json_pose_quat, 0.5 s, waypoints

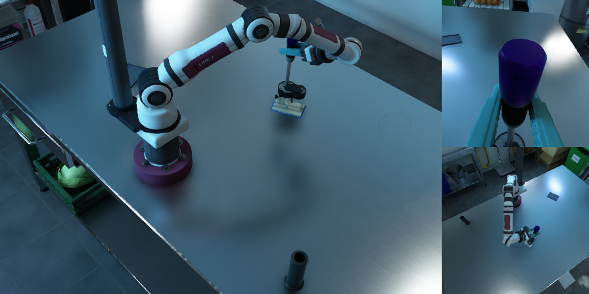R 453 -63 221, 8 88 -46, 100 -9 1, 29. Camera -563 -808 1102, 48 49 -73, 72 -70 1
{"arm": {"position": [0.453, -0.063, 0.221], "rotation": [0.348, -0.629, -0.578, -0.386], "gripper": 0.029}}

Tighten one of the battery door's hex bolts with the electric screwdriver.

{"arm": {"position": [0.453, -0.064, 0.216], "rotation": [0.346, -0.632, -0.580, -0.380], "gripper": 0.000}}
